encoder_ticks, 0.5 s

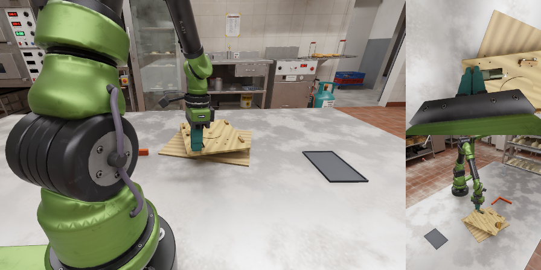R joints 23 20 1 123 -8 45 41, 316 -115 49, -1 5 -100, 98 22 0, 6. Camera -174 -122 314, 90 -2 -43, -3 -100 -1
2304,2279,2059,3444,1955,2560,2515,6

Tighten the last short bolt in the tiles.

2304,2279,2059,3443,1954,2561,2513,12
